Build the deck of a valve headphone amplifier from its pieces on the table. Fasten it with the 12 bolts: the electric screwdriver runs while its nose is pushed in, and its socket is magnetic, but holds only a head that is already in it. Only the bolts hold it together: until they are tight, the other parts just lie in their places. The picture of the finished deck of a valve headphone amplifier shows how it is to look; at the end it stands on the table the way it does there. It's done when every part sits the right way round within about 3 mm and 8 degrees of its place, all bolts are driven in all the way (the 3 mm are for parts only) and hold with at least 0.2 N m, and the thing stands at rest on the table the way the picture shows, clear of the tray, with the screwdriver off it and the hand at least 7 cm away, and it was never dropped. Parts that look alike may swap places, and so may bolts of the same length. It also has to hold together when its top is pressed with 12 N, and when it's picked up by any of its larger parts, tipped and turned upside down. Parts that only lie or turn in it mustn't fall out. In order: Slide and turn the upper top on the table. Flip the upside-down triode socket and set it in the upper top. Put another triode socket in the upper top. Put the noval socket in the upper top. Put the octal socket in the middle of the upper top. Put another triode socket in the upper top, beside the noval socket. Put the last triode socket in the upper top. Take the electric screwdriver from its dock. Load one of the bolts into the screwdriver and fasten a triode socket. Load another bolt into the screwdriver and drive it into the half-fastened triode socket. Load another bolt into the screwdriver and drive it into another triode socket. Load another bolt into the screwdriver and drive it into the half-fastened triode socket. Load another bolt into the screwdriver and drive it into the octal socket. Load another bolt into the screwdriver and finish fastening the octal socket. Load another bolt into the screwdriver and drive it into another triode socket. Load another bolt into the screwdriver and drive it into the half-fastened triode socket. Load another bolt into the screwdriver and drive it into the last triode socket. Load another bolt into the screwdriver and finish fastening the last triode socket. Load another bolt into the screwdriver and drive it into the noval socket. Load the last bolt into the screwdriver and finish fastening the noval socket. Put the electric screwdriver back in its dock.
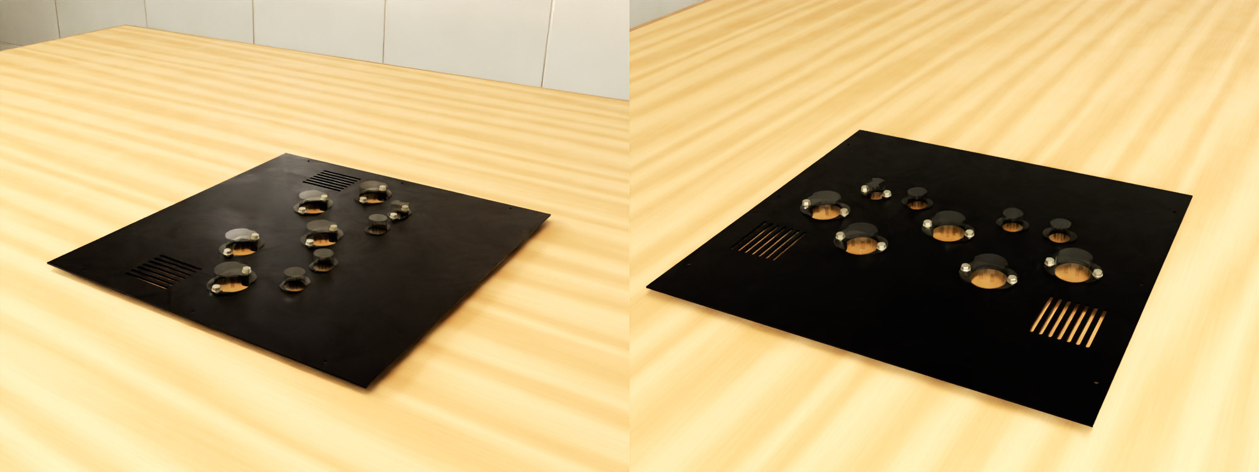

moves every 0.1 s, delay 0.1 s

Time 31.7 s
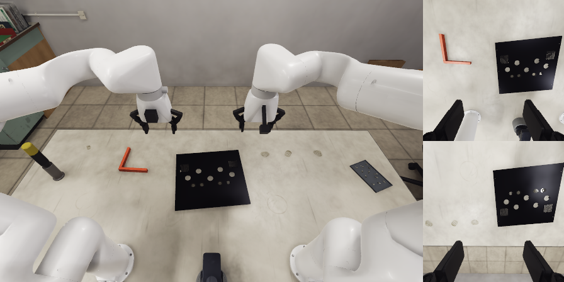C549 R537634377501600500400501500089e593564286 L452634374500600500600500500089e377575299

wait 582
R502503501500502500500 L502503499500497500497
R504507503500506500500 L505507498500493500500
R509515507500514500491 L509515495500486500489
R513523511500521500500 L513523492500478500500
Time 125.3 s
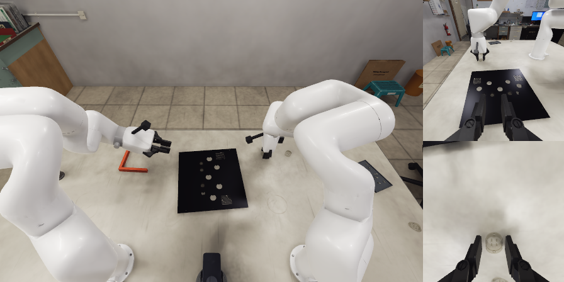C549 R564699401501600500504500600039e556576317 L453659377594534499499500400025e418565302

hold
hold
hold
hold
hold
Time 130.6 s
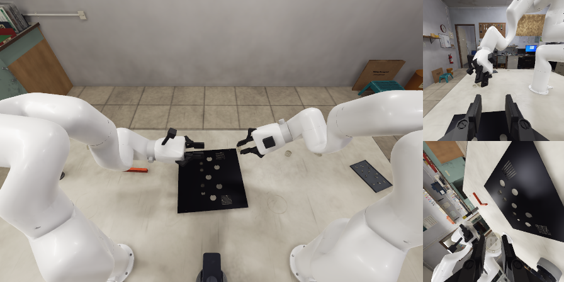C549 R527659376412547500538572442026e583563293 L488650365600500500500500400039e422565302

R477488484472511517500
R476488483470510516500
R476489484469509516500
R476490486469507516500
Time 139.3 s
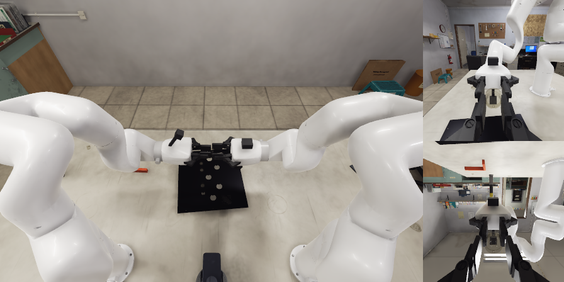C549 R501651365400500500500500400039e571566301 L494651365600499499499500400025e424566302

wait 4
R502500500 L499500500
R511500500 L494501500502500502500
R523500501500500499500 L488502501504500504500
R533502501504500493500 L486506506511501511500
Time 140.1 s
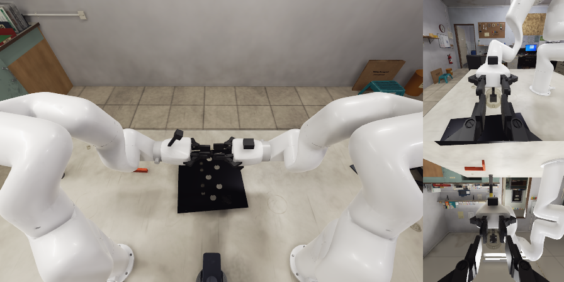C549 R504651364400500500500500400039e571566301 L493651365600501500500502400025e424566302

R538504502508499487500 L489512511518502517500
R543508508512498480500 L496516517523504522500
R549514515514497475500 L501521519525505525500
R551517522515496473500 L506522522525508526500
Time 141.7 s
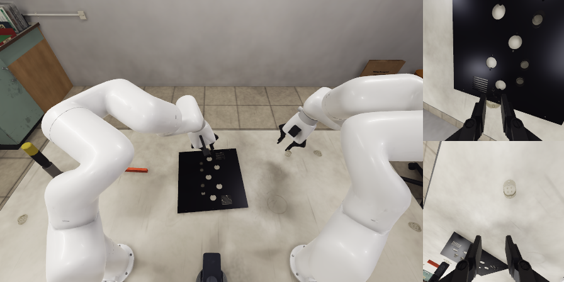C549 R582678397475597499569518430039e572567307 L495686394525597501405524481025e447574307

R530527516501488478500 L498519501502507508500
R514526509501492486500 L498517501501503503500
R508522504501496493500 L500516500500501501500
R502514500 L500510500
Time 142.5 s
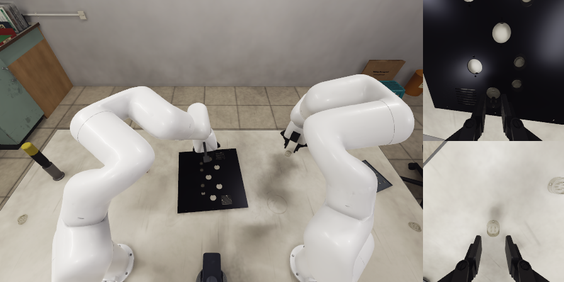C549 R593691403500600500581500441039e562575318 L494695395514599502401514491025e455580310

R500500501
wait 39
L501502499
L502504498500501500500
L503505497
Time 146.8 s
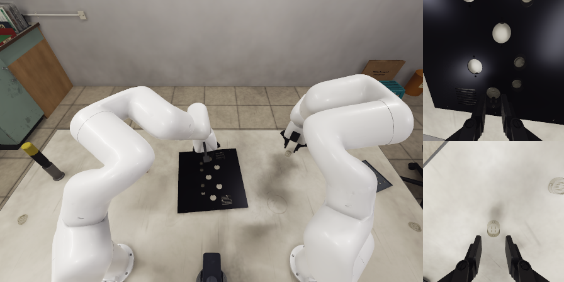C549 R593691403500600500581500441039e562575319 L494695395514599502401514491025e455580310

hold
hold
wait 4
L499500500
L498500500499500501500e497499503
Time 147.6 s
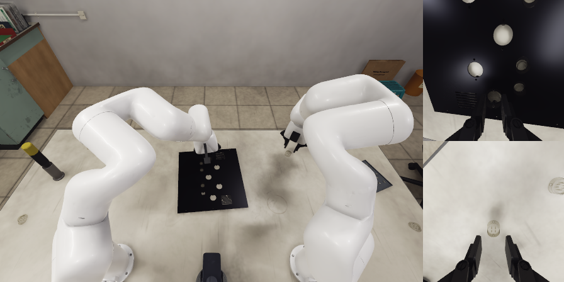C549 R593691403500600500581500441039e562575319 L495697394514599501401514492025e455580310

hold
L498500500500500501500
hold
hold
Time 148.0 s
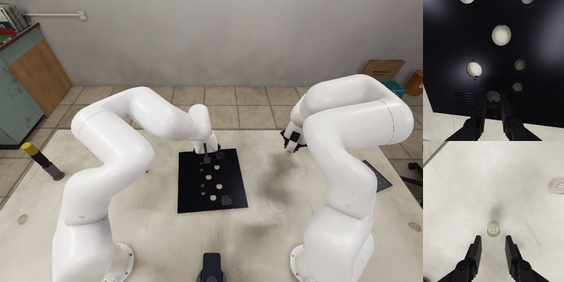C549 R593691403500600500581500441039e562575319 L494697394513599501401513492025e454580311

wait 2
L500501500
L500502500499500503500
L502503500499500509500
L502502500499500512500e518511495
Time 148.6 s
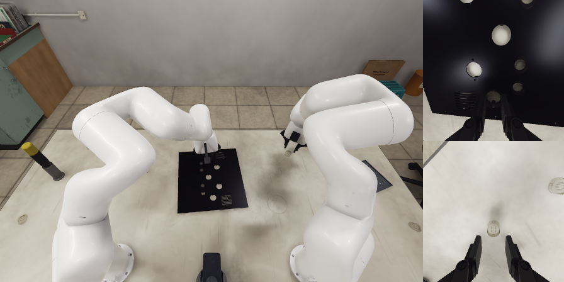C549 R593691403500600500581500441039e562575319 L494697394510599500401510492025e455580310

L502502500500501509500
hold
L500501500500500501500
hold
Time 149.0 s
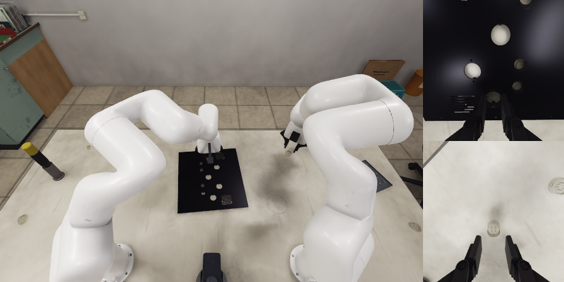C549 R593691403500600500581500441039e562575319 L495697394500600500400500492025e460583309

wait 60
L500501500500500500515
hold
L500501500500500500511
L501498500
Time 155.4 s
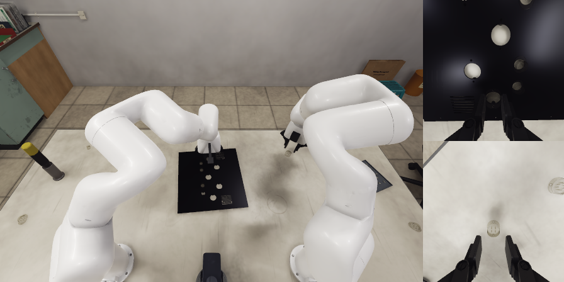C549 R593691403500600500581500441039e562575319 L495697394500600500400500492029e460583309

L500493500
L500482500
L495472501
L481470503500499499500
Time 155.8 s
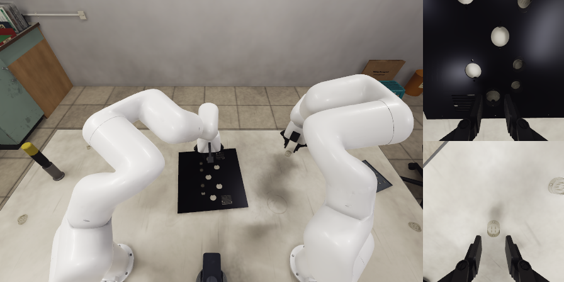C549 R593691403500600500581500441039e562575319 L495695393500600500400500492036e459582308

L463477504
L452487506499498500503
L453493507500499500500e484490498
L447499508500498501500
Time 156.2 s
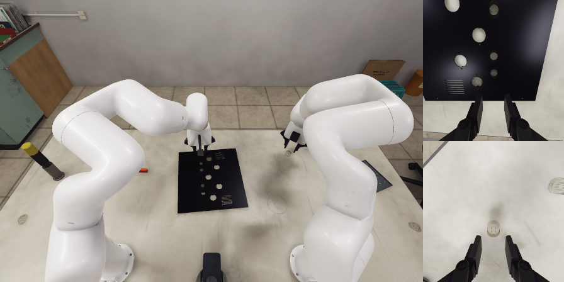C549 R593691403500600500581500441039e562575319 L483685395501600500400501491036e450575306

L446501508500499500497
L442501508500498500500
L442502507500498500494
L446500507
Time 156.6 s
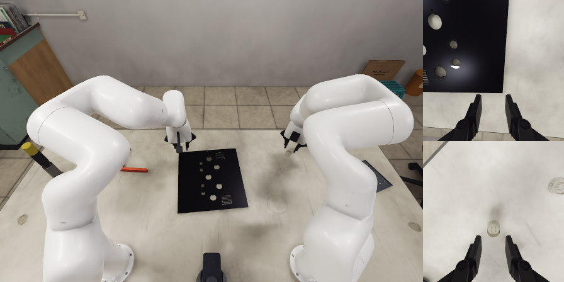C549 R593691403500600500581500441039e562575319 L460685398500600500401500488039e444573307

L442499509500499501504
L443497507500498500500e489498505
L446496506500498500490
L444496507
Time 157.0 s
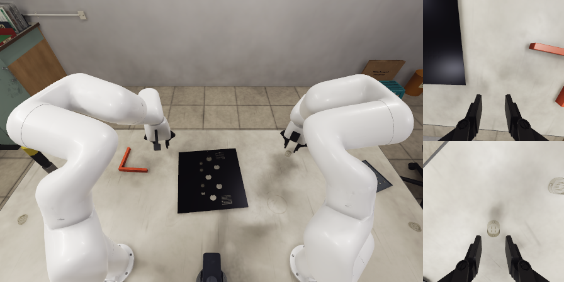C549 R593691403500600500581500441039e562575319 L438685401500600500401500487034e438571309

L443497507500499500503
L443498507500499500500
L444498508500498500500
L445498507
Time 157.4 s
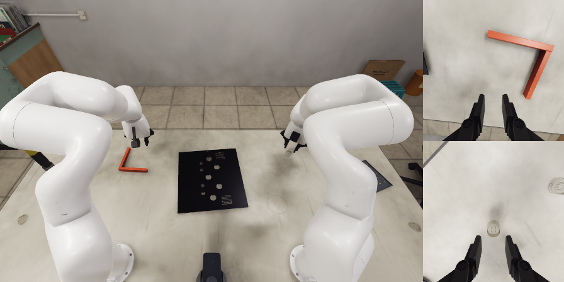C549 R593691403500600500581500441039e562575319 L414683404500600500401500485029e433571313

L445499507e494507517
L444499508500499500500
L442499509500498500500
L440498507
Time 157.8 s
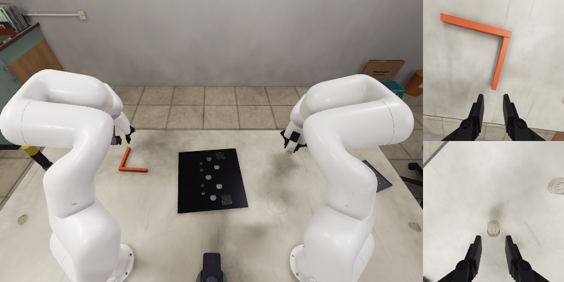C549 R593691403500600500581500441039e562575319 L392683407500600500401500483031e430574320

L442499506501499500500
L444499506501498500500
L442497507500498501503e482516523
L445497507500499500500
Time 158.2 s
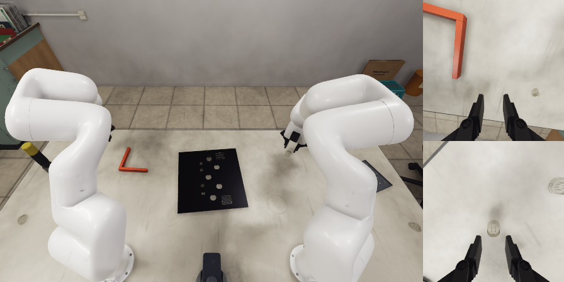C549 R593691403500600500581500441039e562575319 L368682410500600500402500480031e423579329

L447500507500499500500
L452506504501498500494
L465514505501499500500
L482521503
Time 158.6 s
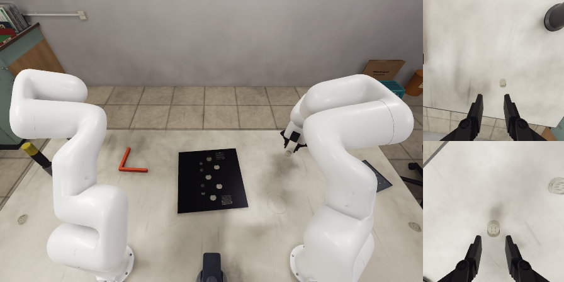C549 R593691403500600500581500441039e562575319 L346682412500600500402500478034e414586338

L492522501
L500514501
L500506499
hold
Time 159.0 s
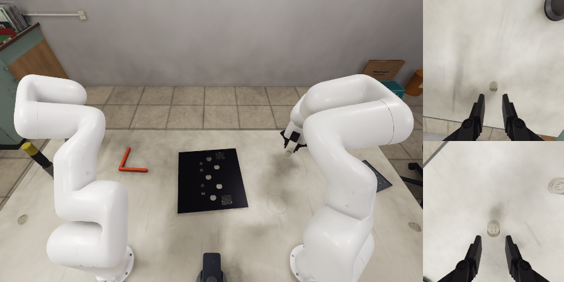C549 R593691403500600500581500441039e562575319 L341690413500600500402500478029e411591341

hold
hold
hold
hold
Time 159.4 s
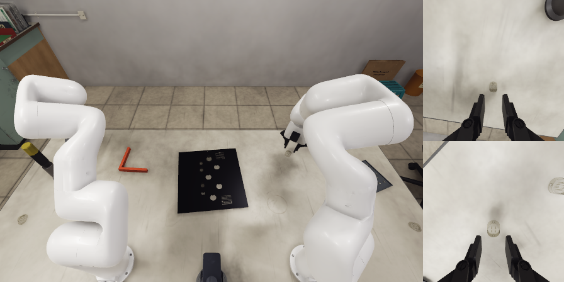C549 R593691403500600500581500441039e562575319 L341690413500600500402500478029e411591341

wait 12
R499506500
R499513499
R499517498
R500515499
R499513500
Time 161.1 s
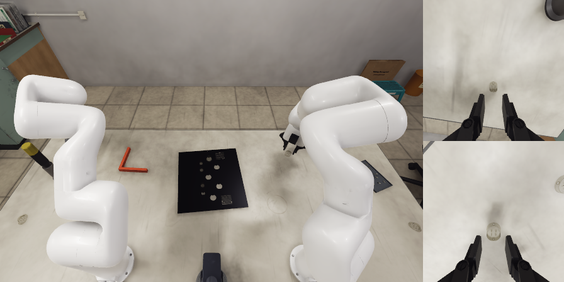C549 R593695403500600500581500441039e561576321 L341690413500600500402500478029e411591341

R500513499
R500508500
hold
hold
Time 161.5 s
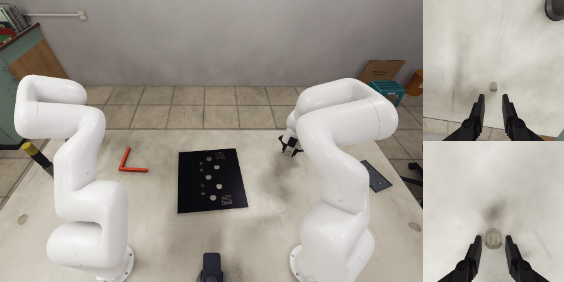C549 R593700402500600500581500441039e560578323 L341690413500600500402500478029e411591341

R501499500500501500474
hold
hold
hold
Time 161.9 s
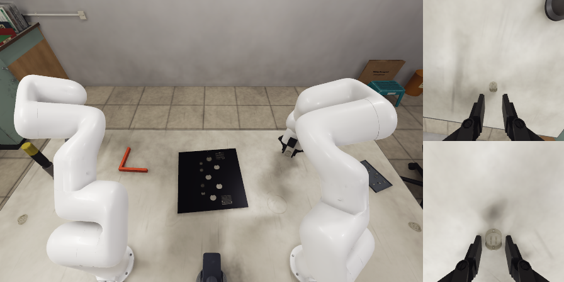C549 R593700402500600500580500441039e560578323 L341690413500600500402500478029e411591341

hold
hold
hold
hold
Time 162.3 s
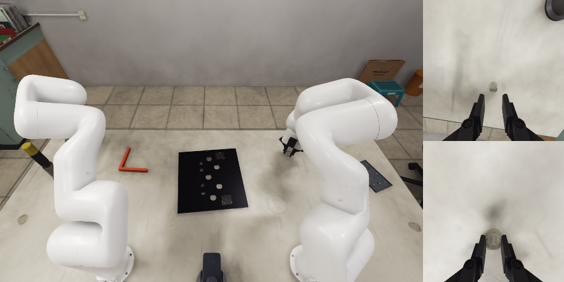C549 R593700402500600500581500441025e560578323 L341690413500600500402500478029e411591341

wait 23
R500499500
R500492499
R499483498500499500500
R491474496500495501500e503487480
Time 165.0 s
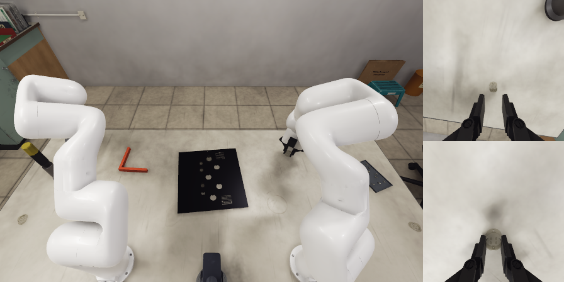C549 R593699402500600500580500441024e561578323 L341690413500600500402500478029e411591341

R480473492499492501500
R464481490500490502500
R455492490500489502500
R446499489499488502500
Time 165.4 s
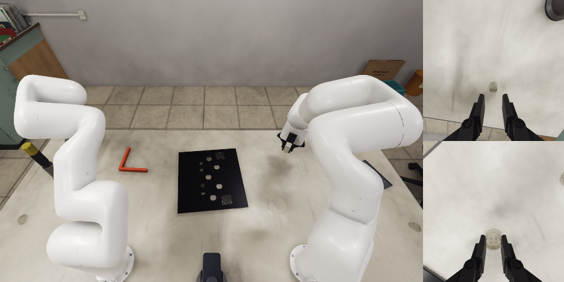C549 R586689400498600500586502448024e562572314 L341690413500600500402500478029e411591341

R446498490500489502500
R448498489500489502500
R447497489500489503500
R447497489500489503500 L500500500
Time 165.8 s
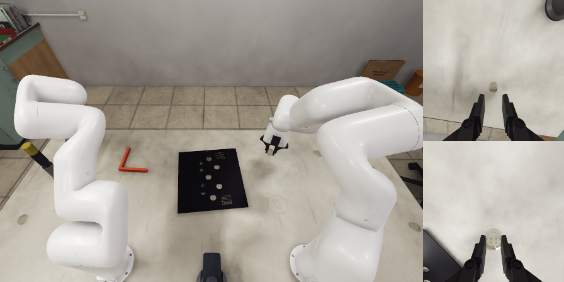C549 R564688395495600499593504463024e562570308 L341690413500600500402500478029e411591341

R449497488500489503500
R449497487501489502500e493499491
R447497486501488502500
R447498487501489502500
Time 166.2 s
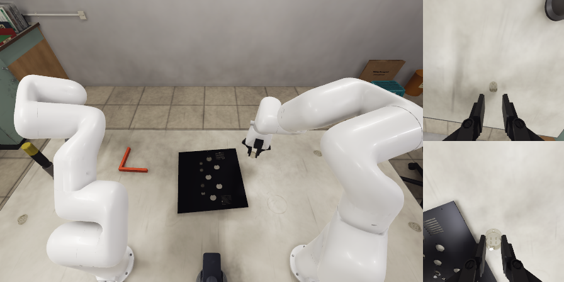C549 R543687390492600499597507478024e561569304 L341690413500600500402500478029e411591341

R449499488501489503500
R447498487501489503500
R448499487501489503500
R451501487501489502500
